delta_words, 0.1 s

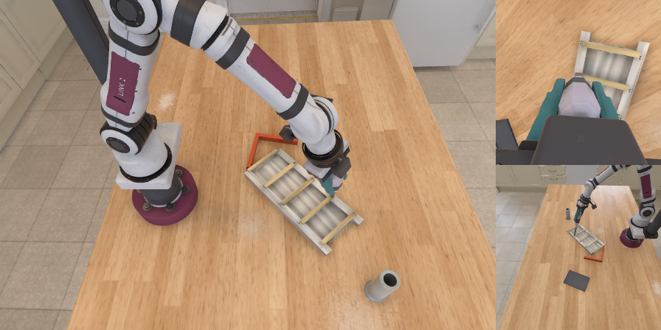R 158 569 340, 33 94 11, -67 31 -68, 33. Camera 1489, -5 82 57, 100 6 0

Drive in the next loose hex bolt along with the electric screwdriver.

R left 8 down 3 near 12 tipaway 4 tipright 2 close 10
